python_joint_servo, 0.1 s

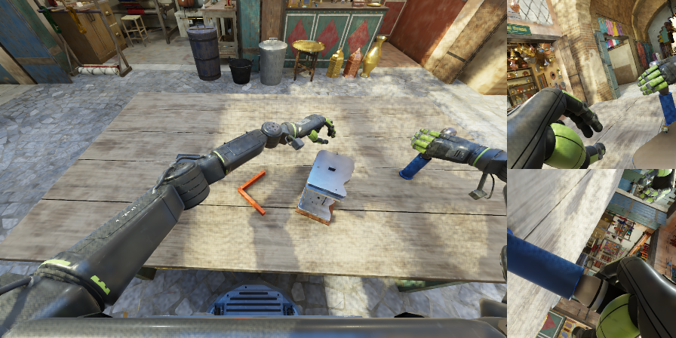R joints 34 58 -4 44 117 -62 -158, 582 -614 133, 91 -23 -34, 24 97 -4, 51, tips 15 14 124, 21 79 125, 4 80 125, -12 80 122, -27 82 109. L joints 66 -9 -71 42 138 -22 -61, 588 -262 150, 6 -75 -66, -51 55 -66, 13, tips 15 -33 125, 24 -60 126, 6 -61 125, -10 -41 66, -21 -39 59. Torso joints 360. Base. Head 0 50. Camera 100 -4 564, 64 0 -77, 0 -100 0
right.servo_j([0.589, 1.004, -0.072, 0.772, 2.045, -1.080, -2.755])
right.gripper.move(0.051)
right.move_thumb(0.015, 0.014, 0.124)
right.move_index(0.021, 0.079, 0.125)
right.move_middle(0.004, 0.080, 0.125)
right.move_ring(-0.012, 0.080, 0.122)
right.move_little(-0.027, 0.082, 0.109)
left.servo_j([1.150, -0.151, -1.242, 0.732, 2.404, -0.383, -1.071])
left.gripper.move(0.013)
left.move_thumb(0.015, -0.033, 0.125)
left.move_index(0.024, -0.060, 0.126)
left.move_middle(0.006, -0.061, 0.125)
left.move_ring(-0.010, -0.041, 0.066)
left.move_little(-0.021, -0.039, 0.059)
torso.move(0.360)
base.move(0.000, 0.000, 0.000)
head.move(0.001, 0.872)

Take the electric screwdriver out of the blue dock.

right.gripper.move(0.043)
right.move_thumb(0.015, 0.018, 0.124)
right.move_index(0.021, 0.074, 0.125)
right.move_middle(0.004, 0.075, 0.125)
right.move_ring(-0.012, 0.075, 0.122)
right.move_little(-0.027, 0.078, 0.109)
left.gripper.move(0.012)
left.move_index(0.024, -0.061, 0.126)
left.move_middle(0.007, -0.060, 0.126)
left.move_little(-0.021, -0.040, 0.059)
